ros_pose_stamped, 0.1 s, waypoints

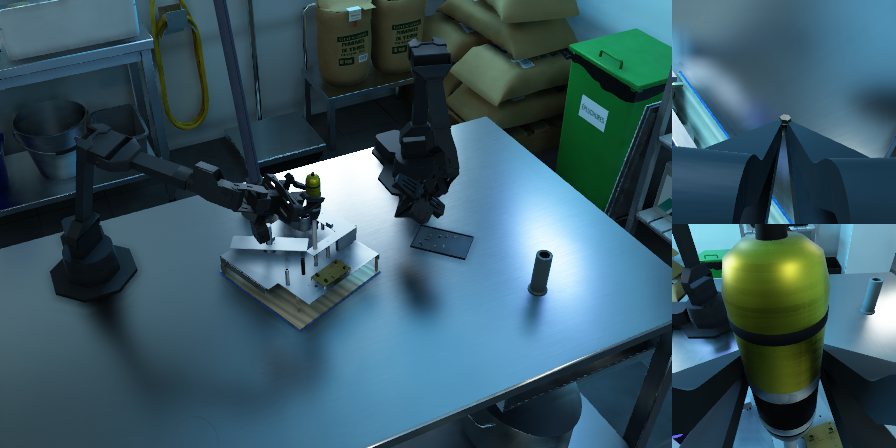R 349 30 271, -6 94 -34, 100 7 0, 34. L 272 292 75, -41 -43 -81, 47 66 -59, 2. Camera 1635 -504 1308, -71 32 -63, 42 91 -1
right_pose: {position: {x: 0.3490, y: 0.0305, z: 0.2708}, orientation: {x: -0.560, y: -0.599, z: -0.391, w: 0.419}}
right_gripper: {position: 0.0343}
left_pose: {position: {x: 0.2724, y: 0.2917, z: 0.0753}, orientation: {x: -0.304, y: -0.901, z: 0.282, w: 0.130}}
left_gripper: {position: 0.0018}

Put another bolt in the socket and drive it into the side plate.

right_pose: {position: {x: 0.3491, y: 0.0305, z: 0.2705}, orientation: {x: -0.559, y: -0.598, z: -0.392, w: 0.420}}
right_gripper: {position: 0.0293}
left_pose: {position: {x: 0.2522, y: 0.2672, z: 0.0792}, orientation: {x: -0.143, y: -0.909, z: 0.332, w: 0.209}}
left_gripper: {position: 0.0000}
